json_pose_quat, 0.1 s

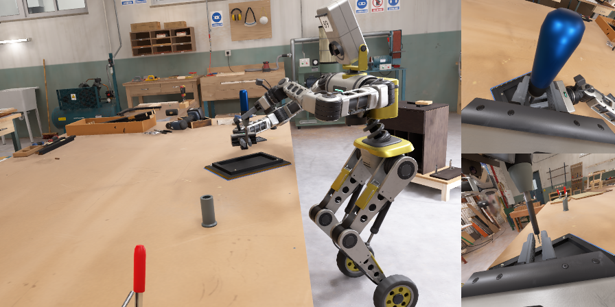R 530 -29 101, 9 100 0, 100 -9 0, 14. L 531 -20 225, 77 -36 -53, -42 -91 0, 34. Base. Camera 937 1622 521, -19 -95 -26, -97 22 -8
{"right": {"position": [0.530, -0.029, 0.101], "rotation": [0.479, -0.522, -0.477, -0.520], "gripper": 0.014}, "left": {"position": [0.531, -0.020, 0.225], "rotation": [0.106, 0.853, -0.190, 0.475], "gripper": 0.034}, "base": [0.000, 0.000, 0.000]}

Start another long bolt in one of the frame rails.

{"right": {"position": [0.530, -0.029, 0.100]}, "left": {"position": [0.531, -0.020, 0.229], "rotation": [0.107, 0.852, -0.189, 0.477], "gripper": 0.024}}
